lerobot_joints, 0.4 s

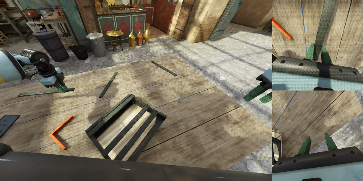R joints 97 74 -49 108 -88 112 -142, 432 -440 256, 0 0 -100, -9 -100 0, 46. L joints 131 63 -116 81 -82 77 -61, 537 478 121, 0 0 -100, 98 22 0, 23. Torso joints 397. Base. Head 4 49. Camera 195 6 538, 66 5 -75, 7 -100 0
{"right_j1.pos": 97.0, "right_j2.pos": 74.3, "right_j3.pos": -48.5, "right_j4.pos": 108.3, "right_j5.pos": -88.5, "right_j6.pos": 112.2, "right_j7.pos": -142.4, "right_grip.pos": 42, "left_j1.pos": 130.9, "left_j2.pos": 62.5, "left_j3.pos": -116.4, "left_j4.pos": 81.3, "left_j5.pos": -81.6, "left_j6.pos": 76.7, "left_j7.pos": -60.7, "left_grip.pos": 21, "t1.pos": 397.1, "forward.pos": 0.0, "left.pos": 0.0, "turn_left.pos": 0.0, "pan.pos": 4.1, "tilt.pos": 48.9}

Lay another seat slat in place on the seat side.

{"right_j1.pos": 97.9, "right_j2.pos": 74.4, "right_j3.pos": -49.2, "right_j4.pos": 108.3, "right_j5.pos": -88.3, "right_j6.pos": 112.2, "right_j7.pos": -142.5, "right_grip.pos": 42, "left_j1.pos": 135.6, "left_j2.pos": 61.4, "left_j3.pos": -115.8, "left_j4.pos": 89.8, "left_j5.pos": -81.5, "left_j6.pos": 80.4, "left_j7.pos": -46.9, "left_grip.pos": 0, "t1.pos": 395.7, "forward.pos": 0.0, "left.pos": 0.0, "turn_left.pos": 0.0, "pan.pos": 4.1, "tilt.pos": 48.8}
